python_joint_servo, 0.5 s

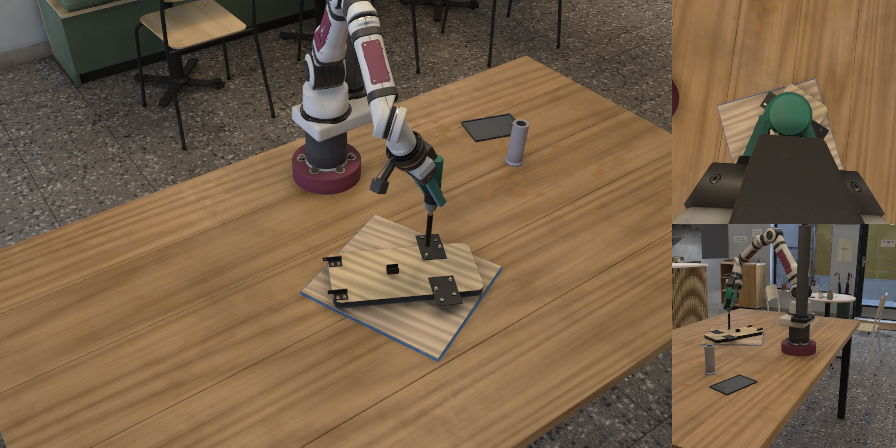R joints 18 28 97 7 81 -147, 393 -4 192, -1 50 -87, 100 3 1, 30. Camera 1183 -754 1045, -63 42 -65, 55 83 0
arm.servo_j([0.306, 0.493, 1.691, 0.127, 1.411, -2.573])
arm.gripper.move(0.030)

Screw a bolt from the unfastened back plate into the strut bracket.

arm.servo_j([0.305, 0.498, 1.709, 0.136, 1.392, -2.578])
arm.gripper.move(0.000)
